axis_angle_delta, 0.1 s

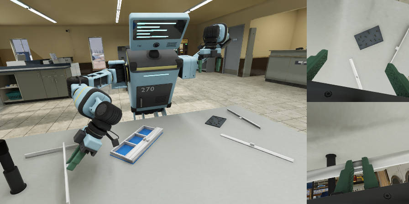R 659 -440 126, 19 -68 -71, 96 28 0, 17. L 318 291 351, 0 0 -100, 0 100 0, 110. Base. Camera 1127 -261 474, -92 22 -32, 25 97 -4

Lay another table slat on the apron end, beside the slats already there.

right position: 0.0 0.0 0.0; gripper: 0.0
base: -0.6 -0.5 0.0
